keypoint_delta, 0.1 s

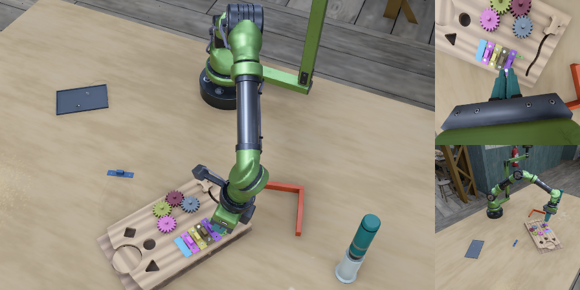R 5 913 514, -24 97 9, 38 1 93, 6. Camera 993, 0 78 63, 100 0 0

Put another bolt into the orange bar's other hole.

R506506495509502498502502488
